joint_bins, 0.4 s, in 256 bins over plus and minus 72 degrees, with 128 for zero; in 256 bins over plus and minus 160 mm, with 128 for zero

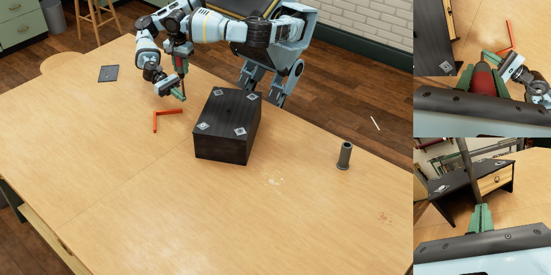R joints 96 34 -85 92 -33 32 -83, 523 28 123, 0 97 -24, 100 0 0, 2. L joints 141 15 -97 83 -69 92 82, 521 38 271, 0 1 -100, 25 -97 -1, 36. Torso joints 369. Base. Camera 1449 1183 1210, -50 -55 -67, -70 71 -6

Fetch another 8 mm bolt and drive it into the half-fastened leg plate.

128 128 128 128 128 128 128 0 131 127 123 127 132 125 177 2 128 128 128 128
